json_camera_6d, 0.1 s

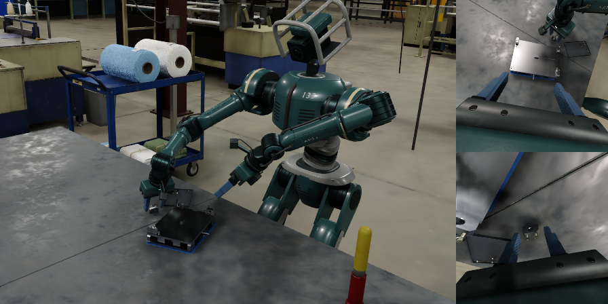R -267 193 1743, -23 76 61, -85 16 -51, 47. L -6 108 1476, -64 59 50, 40 -30 87, 90. Base. Camera 816, 3 -94 -34
{"right": {"position": [-0.267, 0.193, 1.743], "rotation": [0.483, 0.636, -0.602, -0.845, 0.158, -0.511], "gripper": 0.047}, "left": {"position": [-0.006, 0.108, 1.476], "rotation": [-0.660, -0.750, 0.042, 0.399, -0.303, 0.866], "gripper": 0.090}, "base": [0.000, 0.000, 0.000]}

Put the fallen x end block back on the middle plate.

{"right": {"position": [-0.266, 0.196, 1.745], "rotation": [0.483, 0.636, -0.602, -0.845, 0.158, -0.511], "gripper": 0.047}, "left": {"position": [-0.006, 0.108, 1.476], "rotation": [-0.660, -0.750, 0.042, 0.399, -0.303, 0.866], "gripper": 0.090}, "base": [0.000, 0.000, 0.000]}
